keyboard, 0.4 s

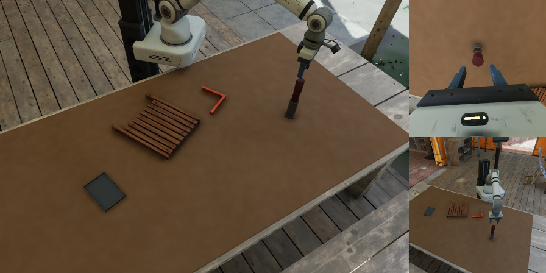R 401 825 995, -1 100 0, -54 0 -84, 56. Base. Camera 1849, 0 78 62, 100 -1 0

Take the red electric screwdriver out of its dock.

> d1 f6 s1
